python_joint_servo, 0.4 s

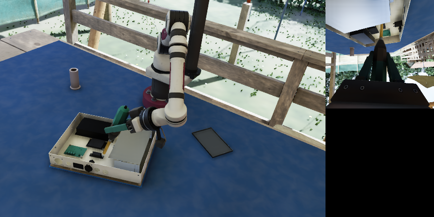R joints -35 49 86 -79 100 119, 412 66 154, 11 -82 -55, 99 4 14, 34. Camera 969 546 768, -71 -39 -58, -54 84 9
arm.servo_j([-0.605, 0.854, 1.496, -1.372, 1.739, 2.084])
arm.gripper.move(0.034)

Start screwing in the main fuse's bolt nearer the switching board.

arm.servo_j([-0.634, 0.911, 1.481, -1.418, 1.772, 2.141])
arm.gripper.move(0.000)
